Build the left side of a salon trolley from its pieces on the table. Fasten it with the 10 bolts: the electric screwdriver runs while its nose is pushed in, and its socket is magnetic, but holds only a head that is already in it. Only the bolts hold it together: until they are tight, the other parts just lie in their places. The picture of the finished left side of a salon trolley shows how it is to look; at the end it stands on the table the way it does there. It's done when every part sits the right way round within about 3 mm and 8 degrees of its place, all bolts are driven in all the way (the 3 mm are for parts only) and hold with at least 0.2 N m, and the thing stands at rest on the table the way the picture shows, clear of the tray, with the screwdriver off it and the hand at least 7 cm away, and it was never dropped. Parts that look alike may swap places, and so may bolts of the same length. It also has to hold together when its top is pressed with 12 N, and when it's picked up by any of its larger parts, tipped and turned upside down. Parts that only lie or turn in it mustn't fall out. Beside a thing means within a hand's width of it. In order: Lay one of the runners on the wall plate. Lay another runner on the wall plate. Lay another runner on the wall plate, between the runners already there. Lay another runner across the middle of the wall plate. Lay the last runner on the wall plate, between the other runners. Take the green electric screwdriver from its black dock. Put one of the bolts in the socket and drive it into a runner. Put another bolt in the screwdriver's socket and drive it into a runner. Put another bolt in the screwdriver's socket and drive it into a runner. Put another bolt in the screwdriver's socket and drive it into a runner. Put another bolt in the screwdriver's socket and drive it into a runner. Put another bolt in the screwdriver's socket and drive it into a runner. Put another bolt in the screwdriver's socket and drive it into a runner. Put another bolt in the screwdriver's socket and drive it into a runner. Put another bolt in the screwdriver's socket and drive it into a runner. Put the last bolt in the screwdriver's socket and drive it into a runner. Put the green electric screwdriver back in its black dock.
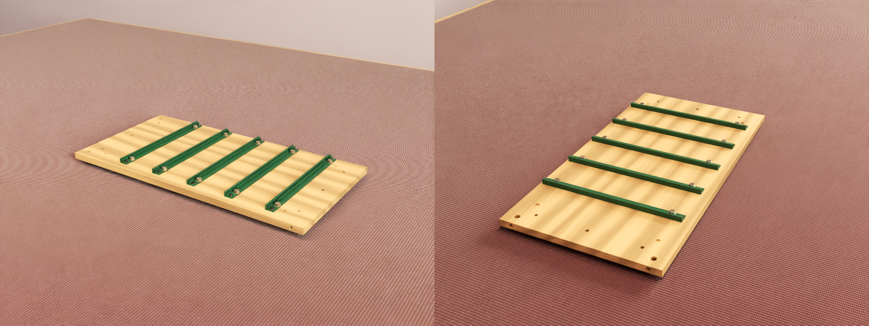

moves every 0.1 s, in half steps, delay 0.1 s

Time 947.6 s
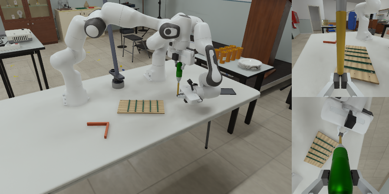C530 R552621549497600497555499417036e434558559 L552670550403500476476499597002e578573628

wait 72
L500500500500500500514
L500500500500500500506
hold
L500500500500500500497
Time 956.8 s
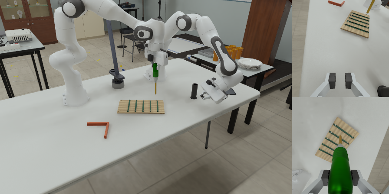C530 R514628565498600497555499417036e405538572 L597676556416551479467484593016e578570631

R408526537 L593516546520492462500
R412528539 L591514556520492462500
R418528537 L587512564520490462500
R431532528 L583506574518490460500
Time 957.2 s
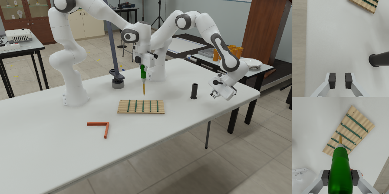C530 R495635572498600498555499417036e390534583 L616679567434573484457481588016e576567632

R448538516 L574506579518490460500
R467542508 L566510586518488460500
R484536503 L559512589518488460500
R496520501 L548512596516488460500
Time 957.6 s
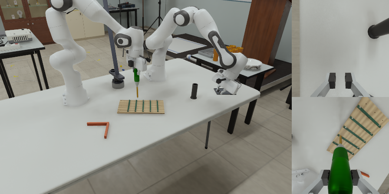C530 R486643576497600497556499417036e383534587 L632681583458590489445484582016e573561636

L541510599516488460500
L534516603514488461500
L528524597513488463500
L526538578511490467500
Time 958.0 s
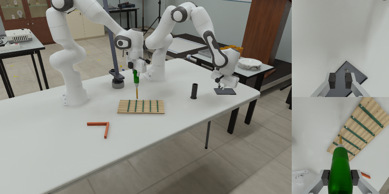C530 R485644576497600498555500417036e385534587 L641683604484599495434493575016e568555639

L522548553509492474500
L511552528508496485500
L504544510
L497526500502500499500
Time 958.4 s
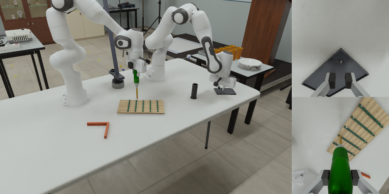C530 R485644576497600498556500417036e385534587 L645692613500600500430500572016e569557637

L498510501
hold
hold
hold
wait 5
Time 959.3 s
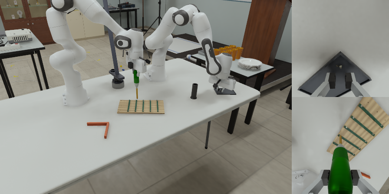C530 R485644576497600498555500417036e385534587 L644694613500600500430500572016e570559636

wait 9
L500500500
hold
hold
hold
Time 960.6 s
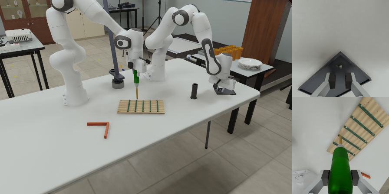C530 R485644576497600498556500417036e385534587 L644694613500600500430500572016e570559636

hold
hold
hold
hold
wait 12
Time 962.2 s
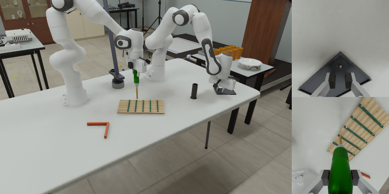C530 R485644576497600498556500417036e385534587 L644694613500600500430500572016e570559636

hold
hold
hold
hold
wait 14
